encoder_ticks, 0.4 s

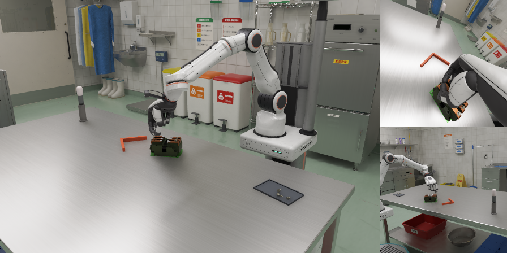R joints 14 26 91 -63 81 100, 621 -286 93, 17 -6 -98, -44 -90 -2, 0, tips 25 55 154, 26 78 157, 9 62 101, -14 58 90, -30 56 81. Torso joints 367. Base. Camera 1534 720 598, -72 -62 -33, -65 76 -1
2210,2341,3081,1326,2964,3186,0,25,55,154,26,78,157,9,62,101,-14,58,90,-30,56,81,367,0,0,2048

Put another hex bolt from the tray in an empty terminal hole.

2207,2406,2984,1294,3093,3058,0,25,56,154,26,77,156,9,62,101,-14,58,90,-30,56,81,367,0,0,2048
